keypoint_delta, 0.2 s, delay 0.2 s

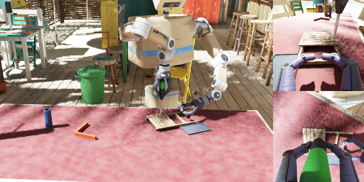R 154 664 1616, -5 100 -1, 94 5 35, 28, tips 0 -22 146, 0 23 146. L 277 775 1587, -88 34 -32, -35 0 94, 12, tips 0 15 130, 0 -14 130. Base. Camera 828, 0 37 93, 100 0 0

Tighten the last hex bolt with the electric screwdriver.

R499502501514501505486500494t500527487i500460478 L500500500499500504502500496t500500500i500500500 B500500500
